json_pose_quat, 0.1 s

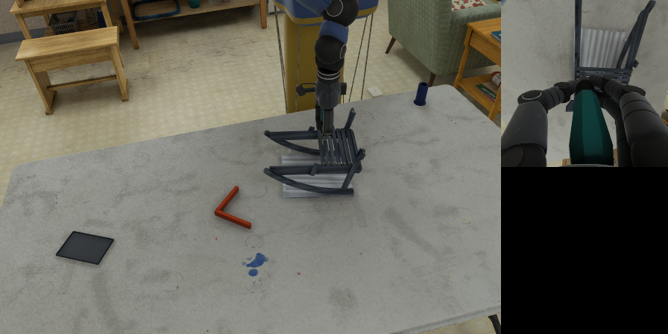R 892 -314 264, -7 3 -100, -97 24 8, 17, tips 0 -23 176, 15 16 177, -15 19 177. Base. Camera 1864 -687 1038, -74 11 -66, 20 98 -7
{"arm": {"position": [0.892, -0.314, 0.264], "rotation": [0.021, 0.617, -0.786, -0.034], "gripper": 0.017, "thumb": [0.000, -0.023, 0.176], "index": [0.015, 0.016, 0.177], "middle": [-0.015, 0.019, 0.177]}, "base": [0.000, 0.000, 0.000]}

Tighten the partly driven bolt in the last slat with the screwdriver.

{"arm": {"position": [0.901, -0.316, 0.267], "rotation": [0.006, 0.617, -0.786, -0.015], "gripper": 0.003, "thumb": [0.000, -0.002, 0.167], "index": [0.015, 0.000, 0.170], "middle": [-0.015, 0.002, 0.170]}}
